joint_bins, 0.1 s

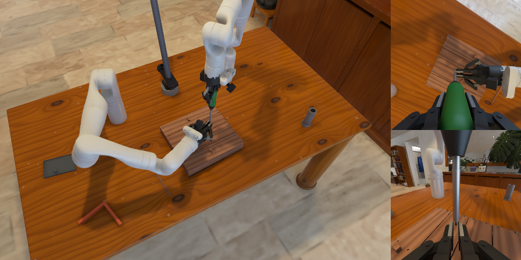R joints -22 83 -62 93 -11 50 115, 400 25 884, -48 84 -24, 87 50 0, 8. L joints 19 20 -31 86 10 76 -81, 387 44 1064, 1 -2 -100, 50 -86 2, 37. Camera 1078 -391 1966, -51 27 -82, 45 89 1

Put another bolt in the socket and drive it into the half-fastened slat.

128 128 128 128 128 128 128 27 128 128 128 125 128 131 128 0
